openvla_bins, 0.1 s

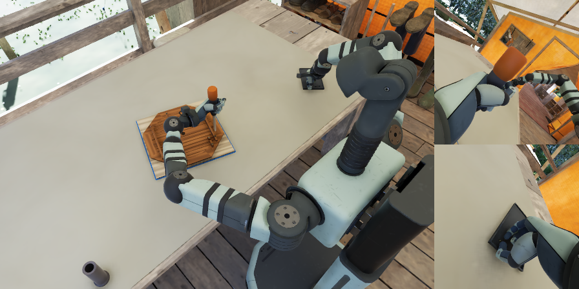R 422 -269 1451, 2 67 74, 9 -74 67, 2, tips 14 29 91, 15 50 92, 6 36 62, -8 34 55. L 37 -135 1103, 99 6 -15, -14 78 -61, 0, tips 30 -53 86, 17 -31 58, 4 -30 57, -8 -28 51. Base. Camera 994, -4 -62 -79

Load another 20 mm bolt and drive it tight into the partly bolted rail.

128 128 128 128 128 128 7 128 128 128 128 128 128 128 128 128 128 128 128 128 128 128 128 128 128 2 128 128 128 128 128 128 128 128 128 128 128 128 128 128 128
